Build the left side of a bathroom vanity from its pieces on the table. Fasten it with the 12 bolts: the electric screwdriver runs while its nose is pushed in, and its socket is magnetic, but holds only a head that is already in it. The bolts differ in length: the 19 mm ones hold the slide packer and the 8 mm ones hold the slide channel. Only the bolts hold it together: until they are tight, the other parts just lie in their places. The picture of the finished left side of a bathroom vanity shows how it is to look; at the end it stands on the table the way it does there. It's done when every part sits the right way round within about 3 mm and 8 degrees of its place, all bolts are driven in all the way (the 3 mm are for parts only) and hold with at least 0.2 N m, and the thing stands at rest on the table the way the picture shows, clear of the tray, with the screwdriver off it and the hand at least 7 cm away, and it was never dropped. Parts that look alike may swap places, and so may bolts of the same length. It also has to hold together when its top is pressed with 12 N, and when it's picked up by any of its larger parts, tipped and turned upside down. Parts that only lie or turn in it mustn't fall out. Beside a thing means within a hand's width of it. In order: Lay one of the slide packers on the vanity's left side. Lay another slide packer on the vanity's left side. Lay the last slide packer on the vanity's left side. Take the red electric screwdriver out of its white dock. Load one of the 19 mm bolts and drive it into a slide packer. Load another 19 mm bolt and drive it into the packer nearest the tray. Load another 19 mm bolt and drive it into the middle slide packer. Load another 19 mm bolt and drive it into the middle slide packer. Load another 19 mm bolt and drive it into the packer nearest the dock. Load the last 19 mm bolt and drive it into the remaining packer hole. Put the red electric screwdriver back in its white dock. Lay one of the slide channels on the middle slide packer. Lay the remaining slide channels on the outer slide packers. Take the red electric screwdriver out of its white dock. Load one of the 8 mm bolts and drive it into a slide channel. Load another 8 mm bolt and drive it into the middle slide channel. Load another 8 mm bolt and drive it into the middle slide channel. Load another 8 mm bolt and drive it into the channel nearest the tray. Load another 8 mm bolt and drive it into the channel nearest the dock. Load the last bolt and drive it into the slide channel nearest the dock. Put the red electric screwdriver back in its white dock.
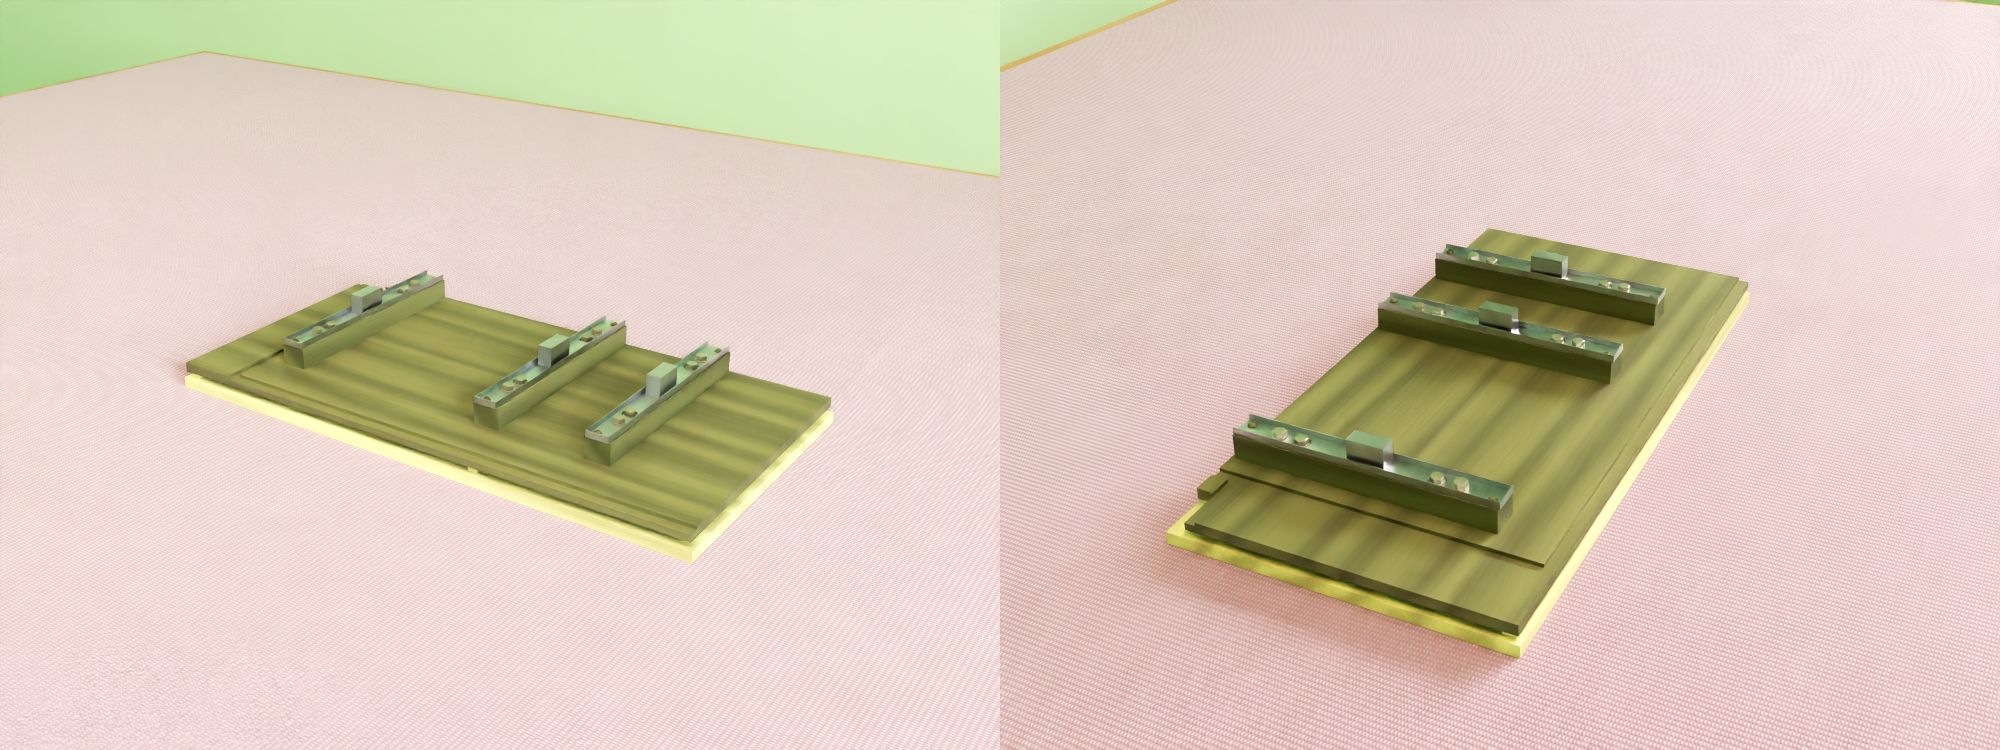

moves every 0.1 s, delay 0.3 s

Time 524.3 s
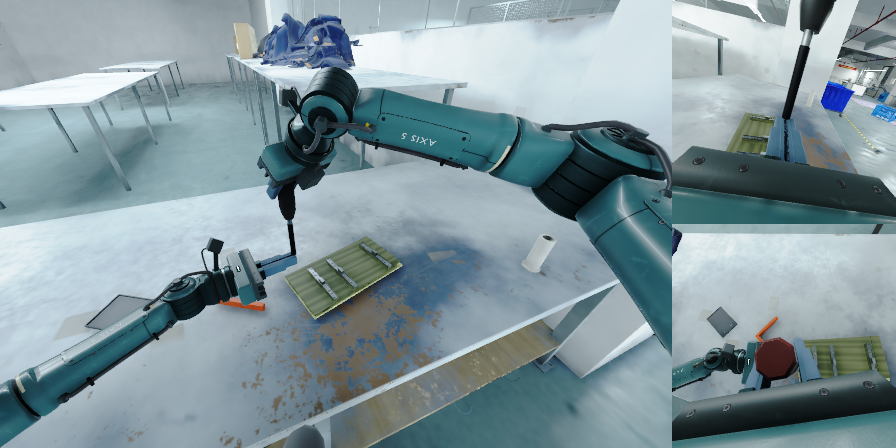C534 R474554359454577545571500571030e571527315 L478593355586499551551499414003e392586262

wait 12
L500499500500500499515
L500500500500500500507
L500502500
hold
L499501499
R501503503 L495502497
R503508508 L489504493
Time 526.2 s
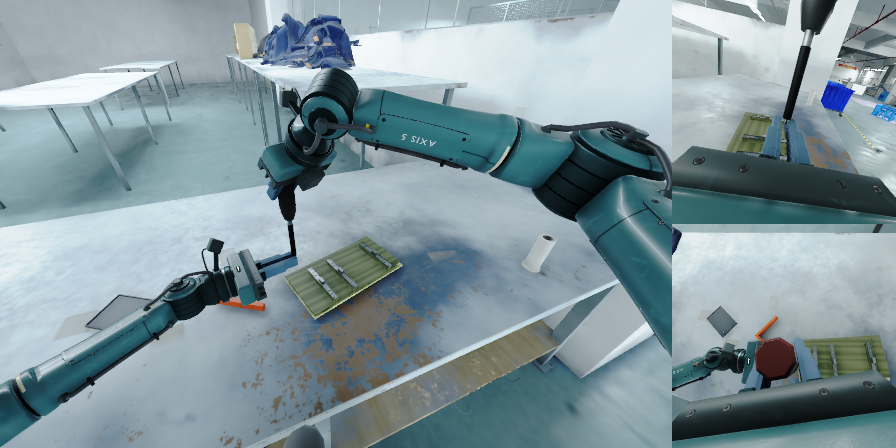C534 R474555358455577545571500571030e571527315 L478594355586500551551500414009e392586262

R507519517 L479507491497502502505
R508529524 L468510490493504506500e477476493
R508535528 L459515493487506512500
R510538530 L454519497482507517497
R511537529 L451520500477505519500
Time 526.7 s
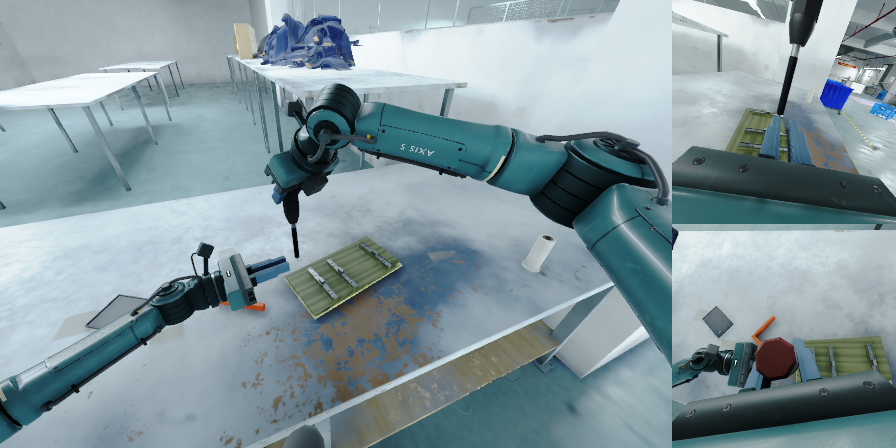C534 R476561363454577545571500571030e571530316 L472596352587503550550498413014e390586259

R511534526 L447520501475502521500
R507528519 L446519501474497521500
R504523512 L444519502474493522500
R502517506 L445519502475489522500
R501514502 L444518502476486522500
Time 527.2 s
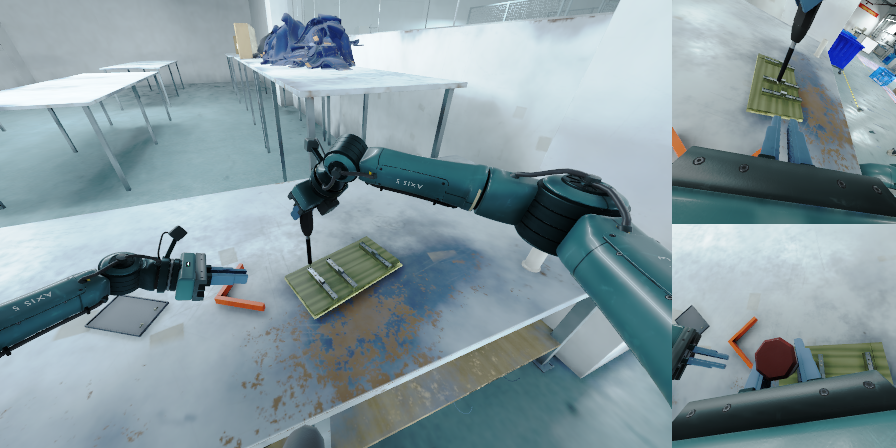C534 R480580378454577545571500571030e571540316 L447605351583545534546480414011e379564262

R501510501 L444517501476484521500
R501506500 L444517500477482521500
R501502500 L445516500479480521500e510484518
R500500500 L447515500481478520500
L451514501484479519500
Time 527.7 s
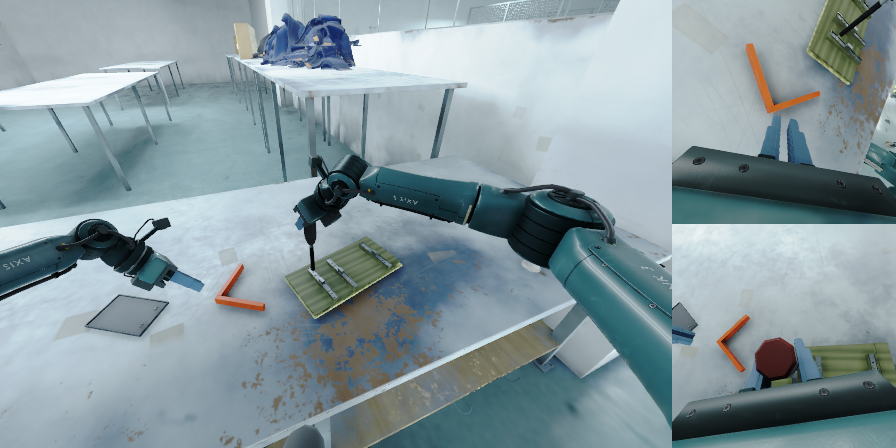C534 R481588380454577545571500571030e571546316 L417615351552583520573469440011e379551267

L457515500486481517500
L468515501489485513500
L478517500492490509500
L488518500496495505500
L496515500499498502500
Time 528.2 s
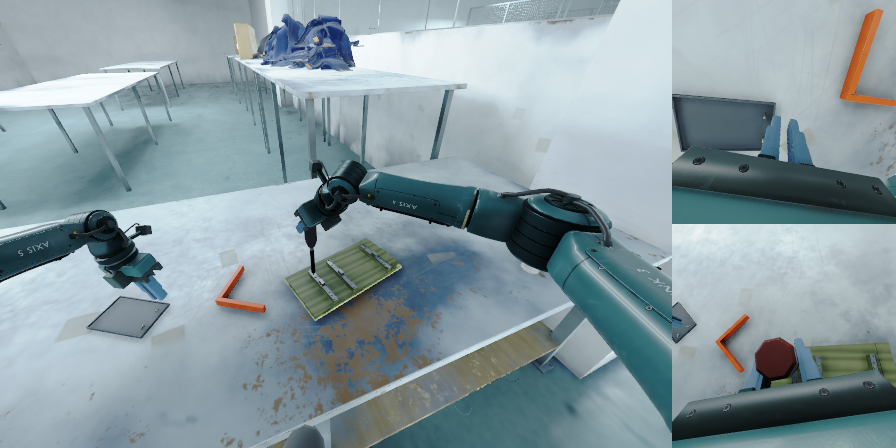C534 R481590380454577545571500571030e571547316 L391624351517598504596484479011e384548276

L501510500
hold
L500501500500500500500
L500500500
hold
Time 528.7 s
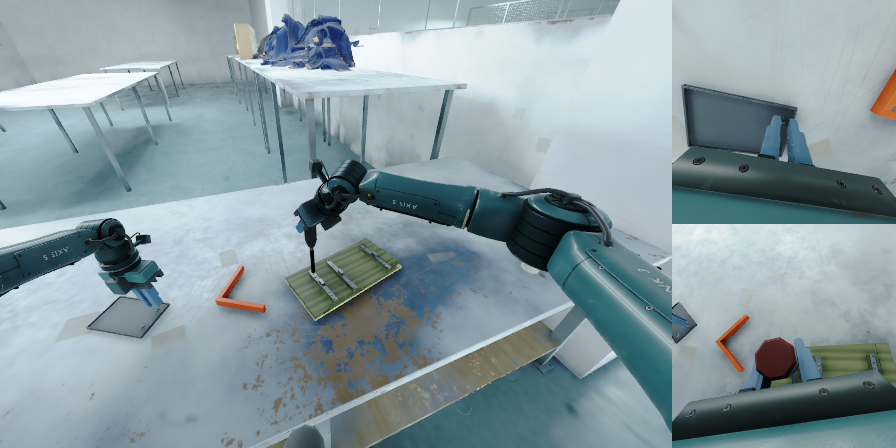C534 R481590380454577545571500571030e571547316 L387631351511599499599489487011e389552281

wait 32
R500500500 L500504500500499500500
L501509500
R500502499 L501510500500499500500
R500502499 L500507500
R500503499 L500504500
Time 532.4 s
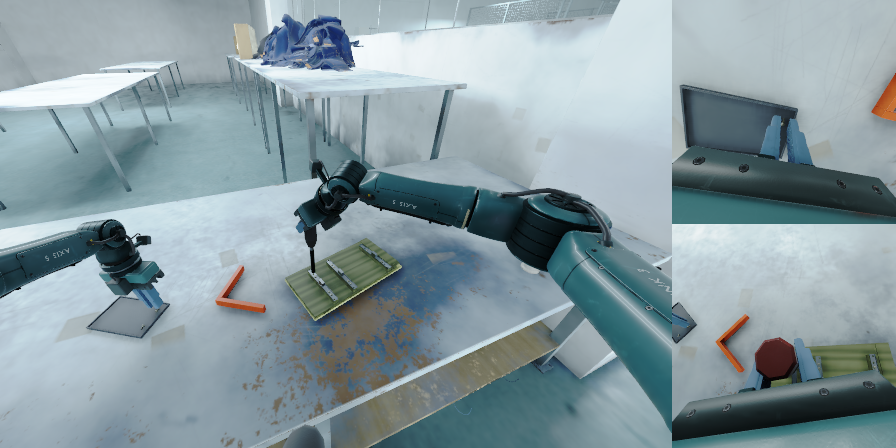C534 R481590380454577545571500571030e571547316 L387632351511599499599489488011e389552281

R500502500 L500502499500500500496
R499502501 L500500499
L499499499
R499500499 L500496500
R501500498 L499494499500500500497
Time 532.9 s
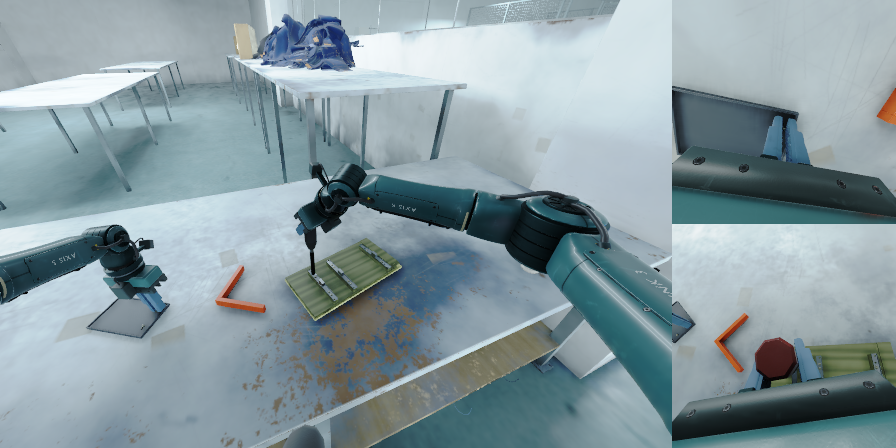C534 R481592380454577545571500571030e570548316 L387635351511599499599489488007e390554282

R502500499 L497496498
R502500500 L496500498
R501500501 L497504499500500500507
R500501501 L498506499
R499501500
